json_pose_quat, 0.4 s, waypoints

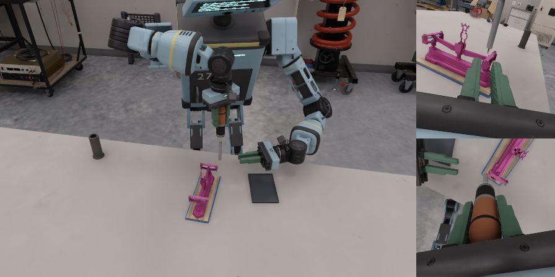R 474 -47 279, 0 1 -100, 46 -89 -1, 30. L 474 36 111, 8 -100 0, -100 -8 1, 14. Base. Camera 1341 -170 861, -80 7 -60, 9 100 0
{"right": {"position": [0.474, -0.047, 0.279], "rotation": [0.004, -0.972, -0.236, -0.002], "gripper": 0.030}, "left": {"position": [0.474, 0.036, 0.111], "rotation": [0.480, 0.523, -0.477, 0.519], "gripper": 0.014}, "base": [0.000, 0.000, 0.000]}

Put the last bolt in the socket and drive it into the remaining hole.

{"right": {"position": [0.473, -0.059, 0.266], "rotation": [0.003, -0.972, -0.236, -0.003], "gripper": 0.000}, "left": {"position": [0.473, 0.036, 0.111], "rotation": [0.481, 0.521, -0.476, 0.520]}}
